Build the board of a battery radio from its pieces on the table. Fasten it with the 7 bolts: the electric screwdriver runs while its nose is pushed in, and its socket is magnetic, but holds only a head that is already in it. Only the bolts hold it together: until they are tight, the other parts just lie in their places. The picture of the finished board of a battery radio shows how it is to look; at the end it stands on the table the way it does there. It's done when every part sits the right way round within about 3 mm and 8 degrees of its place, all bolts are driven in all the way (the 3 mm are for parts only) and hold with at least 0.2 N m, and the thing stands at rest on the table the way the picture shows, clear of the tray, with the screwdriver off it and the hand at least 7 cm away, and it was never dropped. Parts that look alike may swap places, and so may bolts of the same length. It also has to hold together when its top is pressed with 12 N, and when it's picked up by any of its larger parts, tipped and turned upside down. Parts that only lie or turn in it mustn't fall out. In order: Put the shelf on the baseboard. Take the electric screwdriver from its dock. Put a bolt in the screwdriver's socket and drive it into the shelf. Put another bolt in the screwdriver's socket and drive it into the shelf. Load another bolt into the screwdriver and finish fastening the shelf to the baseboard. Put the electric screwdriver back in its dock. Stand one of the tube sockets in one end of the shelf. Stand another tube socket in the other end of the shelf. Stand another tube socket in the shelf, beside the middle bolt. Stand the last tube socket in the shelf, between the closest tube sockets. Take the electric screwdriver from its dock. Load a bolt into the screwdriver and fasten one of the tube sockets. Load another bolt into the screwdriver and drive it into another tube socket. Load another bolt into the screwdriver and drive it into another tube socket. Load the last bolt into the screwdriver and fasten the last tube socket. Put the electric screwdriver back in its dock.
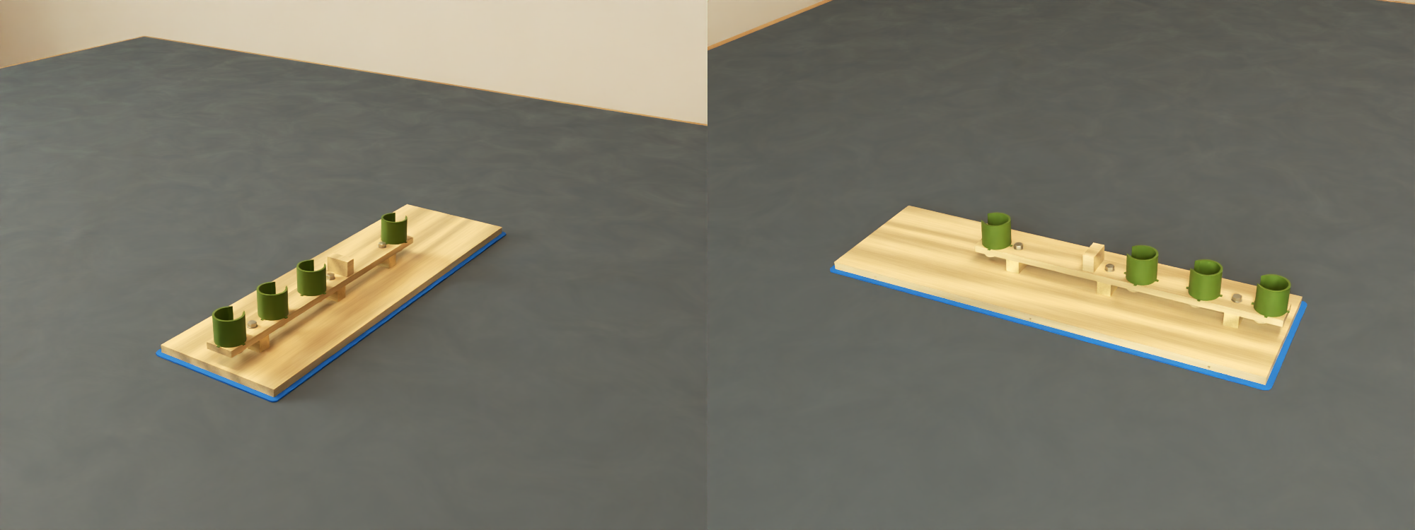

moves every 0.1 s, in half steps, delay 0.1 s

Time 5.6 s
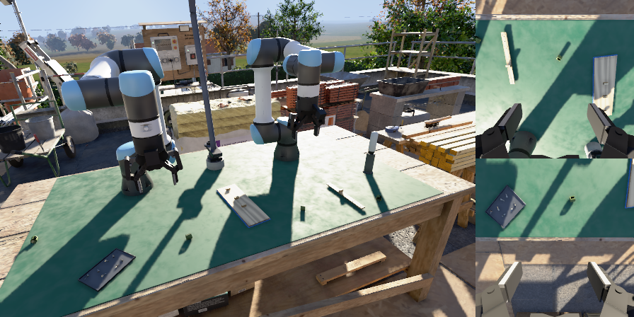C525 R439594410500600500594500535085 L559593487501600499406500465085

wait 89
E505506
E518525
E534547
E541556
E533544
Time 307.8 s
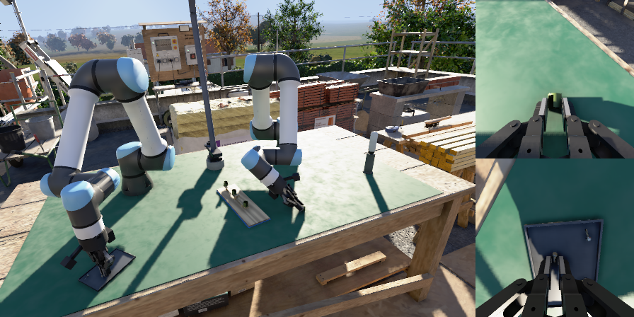C525 R386664403500600501415500552008 L555664478569571484478499402019

L500484500
L500474500
L500464500
L500460500
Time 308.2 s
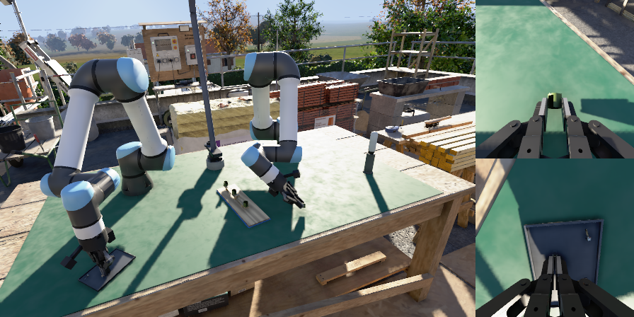C525 R386664403500600501415500552002 L555660478569571484478499402019

R500498500 L500466500
R500494500 L500476500
R500486500 L500486500
R501474498 L500494500
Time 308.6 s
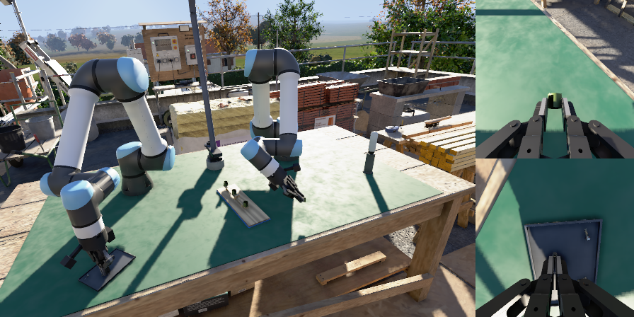C525 R386664403500600501415500552002 L555653478569571484478499402019

R501466498
R500464500
R500468500
R500478500
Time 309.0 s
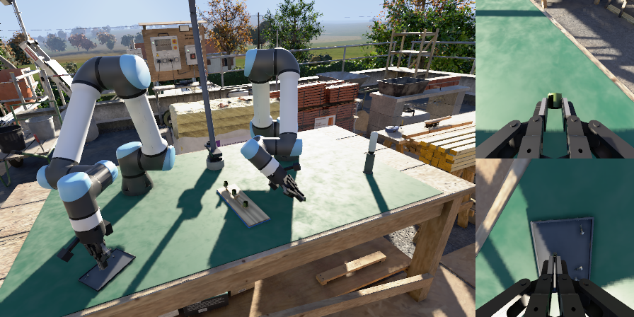C525 R387656403500600500415500552002 L555653478569571484478499402019

R500486500
hold
hold
hold
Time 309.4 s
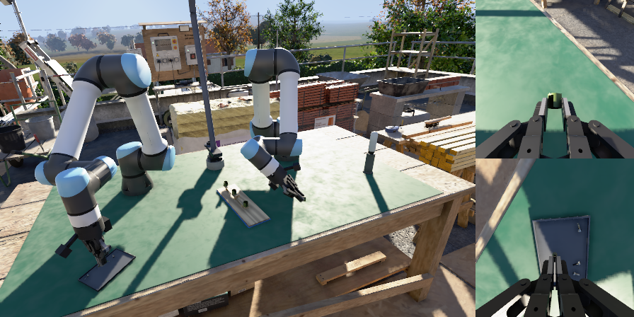C525 R387654403500600501415500552002 L555653478569571484478499402019

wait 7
L495500502504502501500
L490498505507504503500
L478496509515510506500
L465496515524516509500
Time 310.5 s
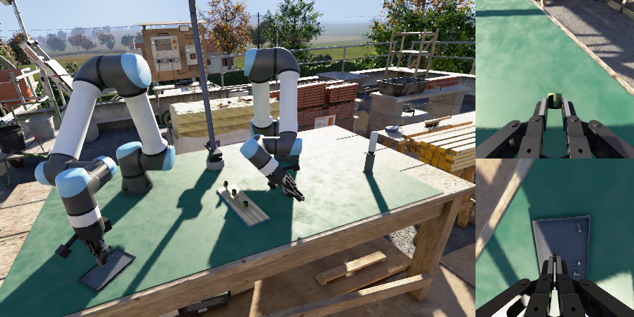C525 R387654403500600501415500552002 L554653478567572485476503403019

L451494522536524513500
L440494529543528516500
L432494534548532520500
L427494535552532522500
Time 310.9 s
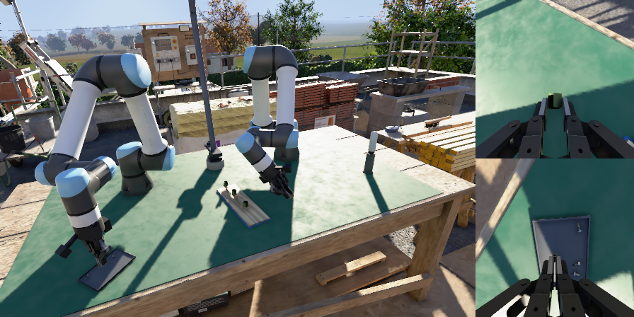C525 R387654403500600501415500552002 L542652483558581494457525413019

L425492536551534523500
L425492536550532525500
L425492534550530527500
L425492534549530529500
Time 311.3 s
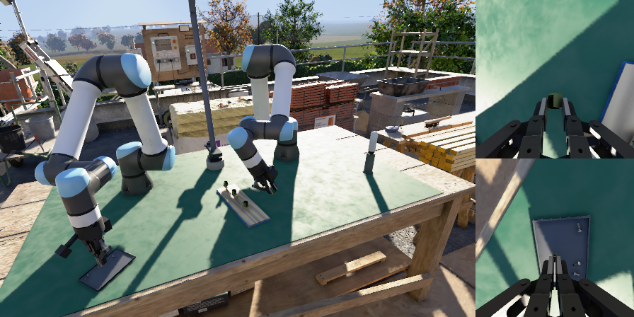C525 R387654403500600501415500552002 L526650491545588512432543441019

L425490534546530530500
L426492532544528530500
L425492534546528530500
L425490534546526532500
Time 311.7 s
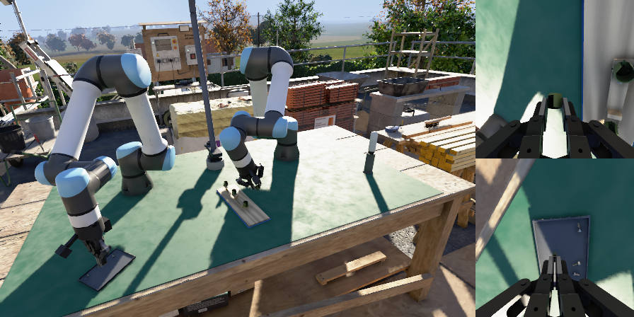C525 R387654403500600501415500552002 L510648499532589534413541474019

L425490534543522533500
L425492536540520534500
L427496535539520534500
L433500530535516532500
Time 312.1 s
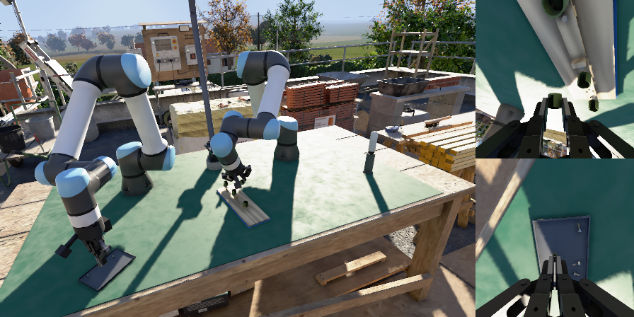C525 R387654403500600501415500552002 L492646507518580557402520504019

L443510526530512528500
L458522521524508522500
L474534514516504515500
L485538507508502507500
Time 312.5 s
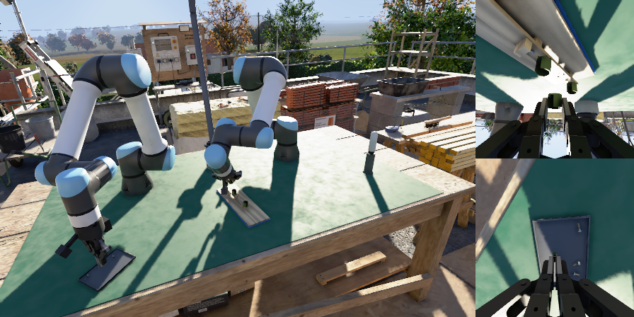C525 R387654403500600501415500552002 L483649512512572569401504513019

L492530504503500503500
L497520501
L501510498
hold
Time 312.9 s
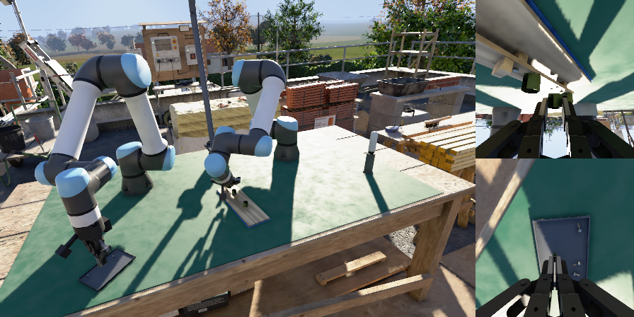C525 R387654403500600501415500552002 L481655512510570570401501513019

hold
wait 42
L502504501
L501510503501500498500
L501512503501500496500
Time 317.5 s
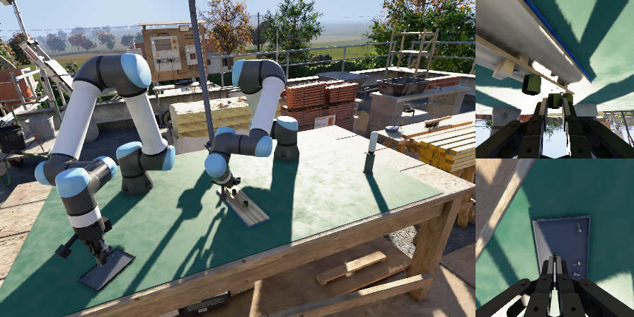C525 R387654403500600501415500552002 L482655512510570570401501513019

L502508501
L501506498
L500506500
hold
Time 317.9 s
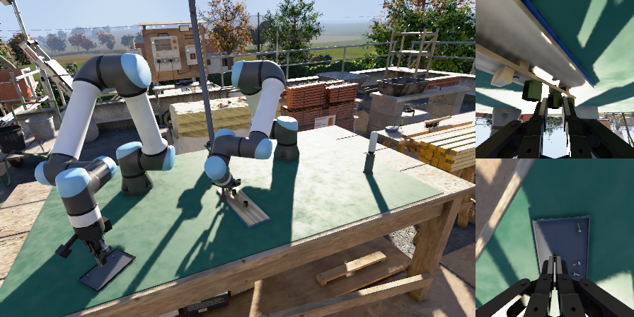C525 R387654403500600501415500552002 L482657512511570571401503513019

L500504500
hold
hold
L500502500
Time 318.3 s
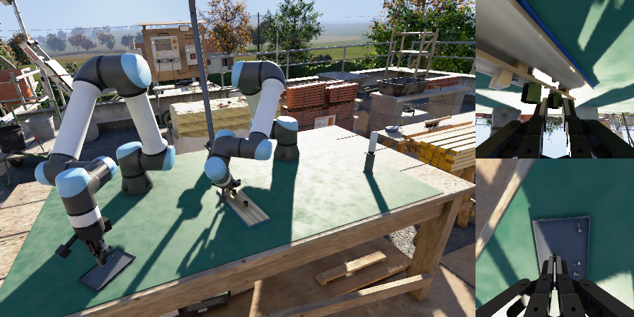C525 R387654403500600501415500552002 L482658512511570571401503513019

hold
hold
hold
hold
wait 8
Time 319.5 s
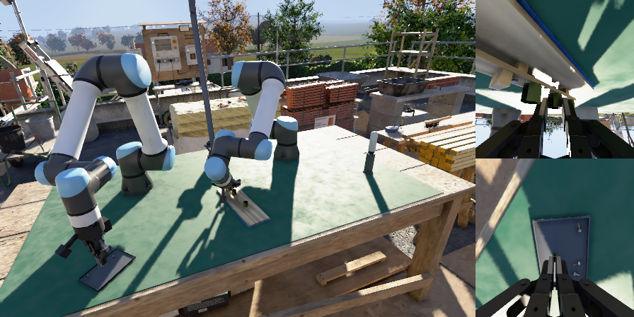C525 R387654403500600501415500552002 L482658512511570571401503513019

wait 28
L500502500500500500515
L500502500500500500507
hold
hold
hold
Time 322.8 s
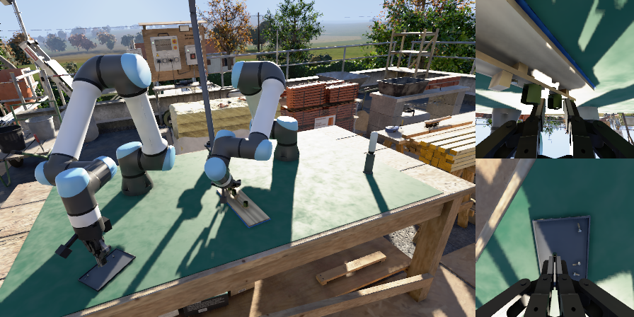C525 R387654403500600501415500552002 L482658512511570571401503513027

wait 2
L500496496
L499492491
L497484484
L496476477500500500529
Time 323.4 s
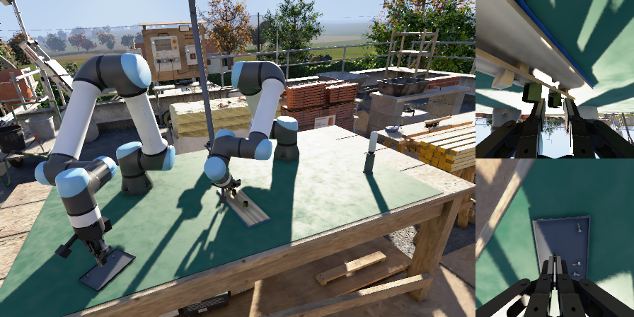C525 R387654403500600501415500552002 L482657511511570571401503513027

L497468469
L502462467499500502500
L518462475496498505500
L535466485495496507500
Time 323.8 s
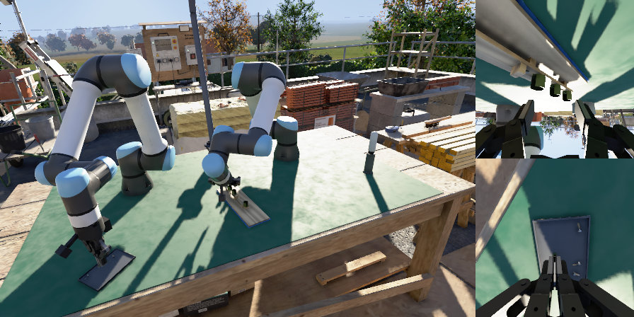C525 R387654403500600501415500552002 L481651505511570570401502513055

L555470501492492510500
L572470512489492513500
L586470522486490514500
L589472525485490511500
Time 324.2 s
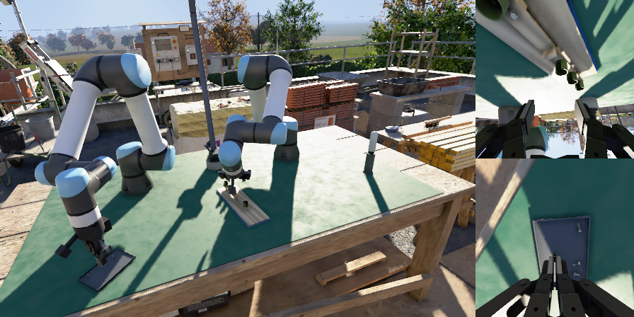C525 R387654403500600501415500552002 L493644505502575566400495509056

L593470526483490511500
L591468526481492510500
L593468524482492508500
L592470524483492506500
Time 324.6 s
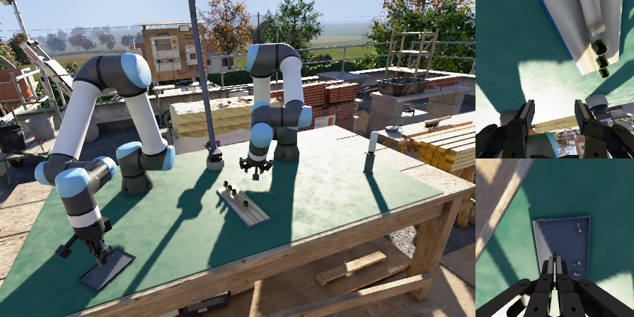C525 R387654403500600501415500552002 L513637510490582556401487502056

L593470524482492504500
L592470524482492504500
L592472524482494502500
L591472526483494500500
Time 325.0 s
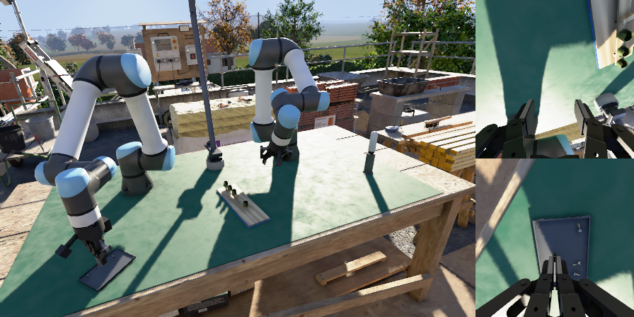C525 R387654403500600501415500552002 L535630516482589542402481497056

L593472524484494498500
L593472524484494498500
L593470524484492496500
L593468524483492494500
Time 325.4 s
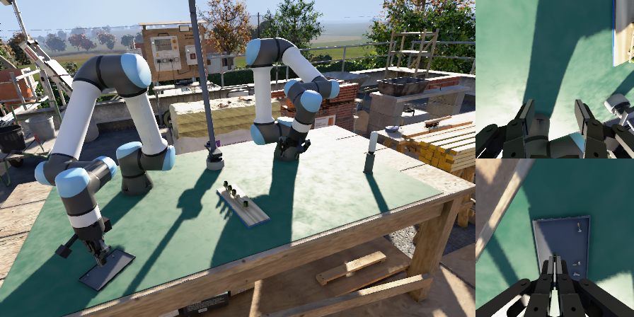C525 R387654403500600501415500552002 L553625521479593531402480495056

L596468523484494492500
L596470523486494493500
L596470523486494491500
L595468525487494489500
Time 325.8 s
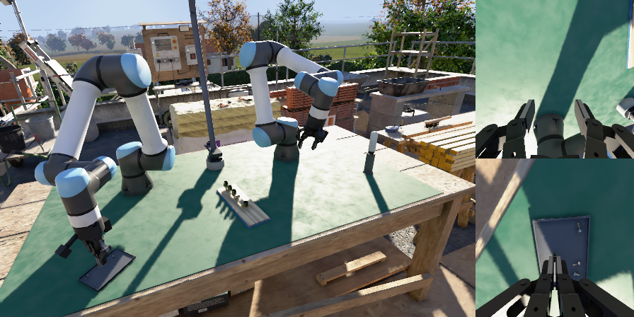C525 R387654403500600501415500552002 L573618527481597518402483491056

L593470524490494488500
L595470525490494488500
L596470523490494488500
L598468524490494486500
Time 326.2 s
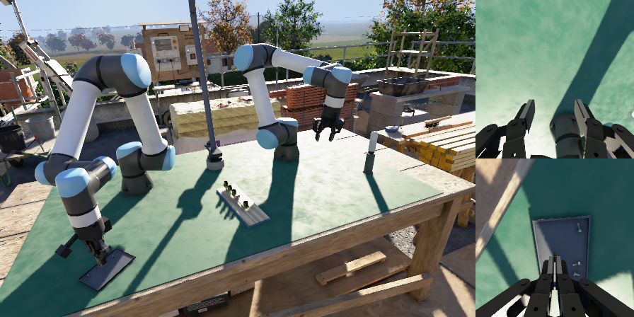C525 R387654403500600501415500552002 L594612532488599508401489488056

L596472523494494487500
L595474525494494487500
L597480526496494488500
L597488526499496491500
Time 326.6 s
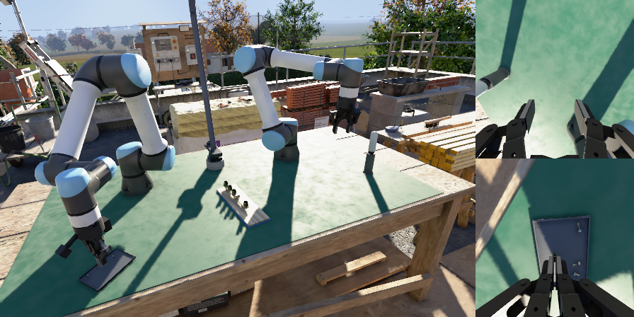C525 R387654403500600501415500552002 L614606538496600501401496484056

L598496524500498494500
L597502526
L597504526
L593508524
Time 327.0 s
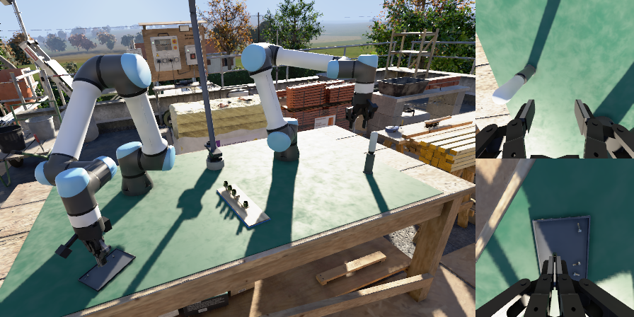C525 R387654403500600501415500552002 L635604544500600500402500482056

L581508522
L564506518
L544502512
L527502508
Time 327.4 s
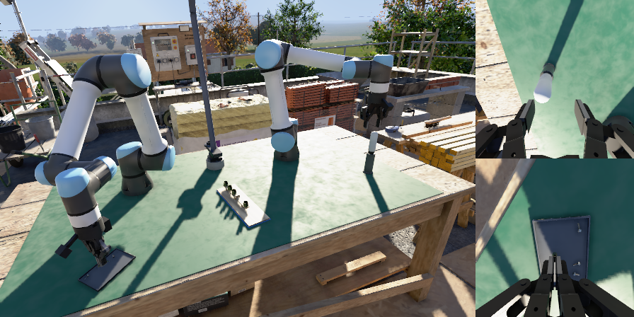C525 R387654403500600501415500552002 L652606549500600500402500482056

L514502503
hold
hold
hold
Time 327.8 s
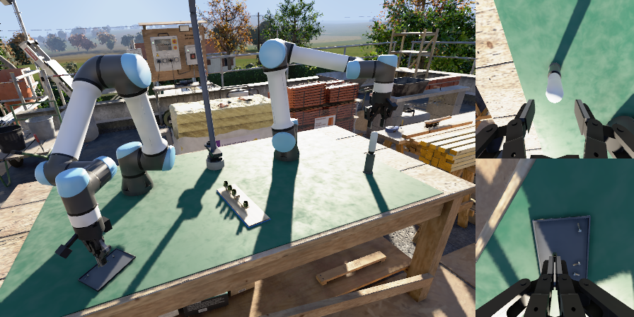C525 R387654403500600501415500552002 L656606550501600501402501482056

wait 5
L500502500
L499508502
L499520502
L500530500
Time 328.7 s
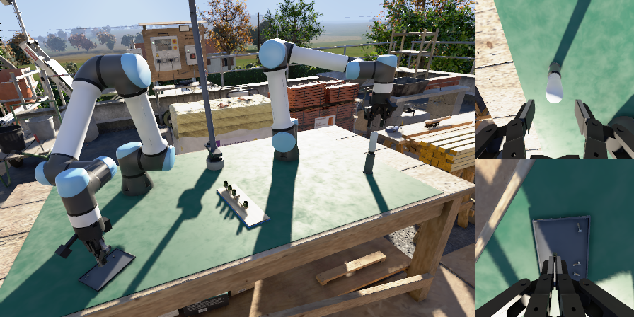C525 R387654403500600501415500552002 L656607550501600501402501482056

L500536500
L498540499
L500540500
L500542500
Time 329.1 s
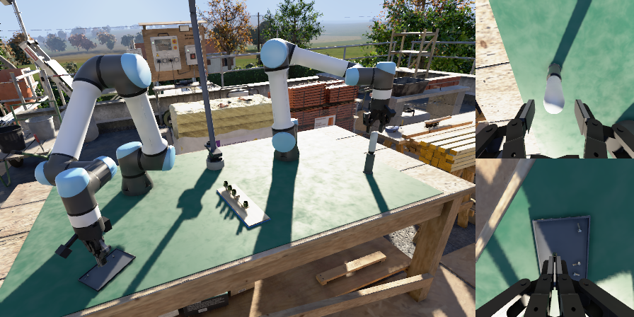C525 R387654403500600501415500552002 L656615550500600501402501482056

L500536500
L500526500
L500514500
hold
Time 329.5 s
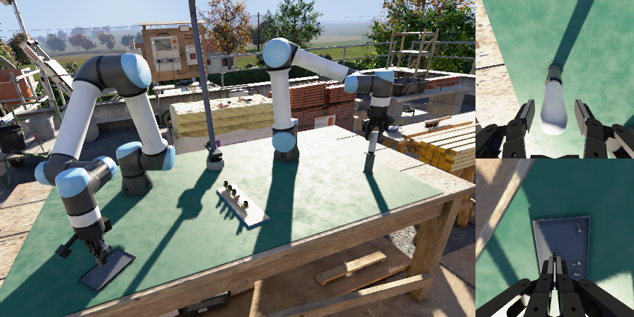C525 R387654403500600501415500552002 L656622550500600501402501482056

hold
L500498500500500500460
L500500500500500500460
L500500500500500500460
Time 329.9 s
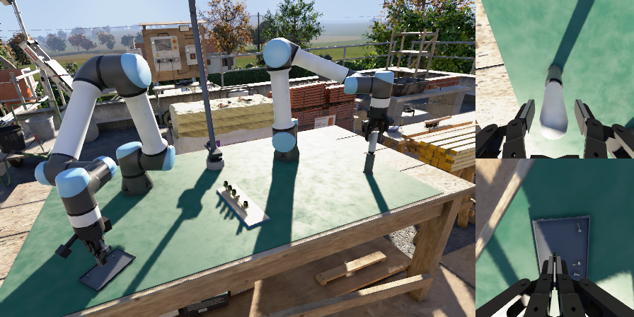C525 R387654403500600501415500552002 L656623550501600501402501482053

L500502500500500500490
L500500500500500500490
L500496500500500500490
L500486500
L500468500
